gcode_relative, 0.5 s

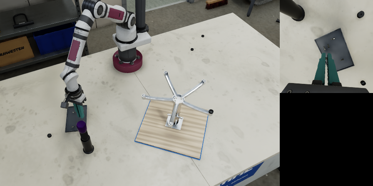R 278 -361 43, 7 -1 -100, -75 -66 -5, 5. Camera 1041 -421 1014, -59 28 -75, 43 90 0

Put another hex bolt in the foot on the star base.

G91 G1 X65.9 Y72.6 Z48.4 A-1.2 B-14.7 C15.6 S0.4
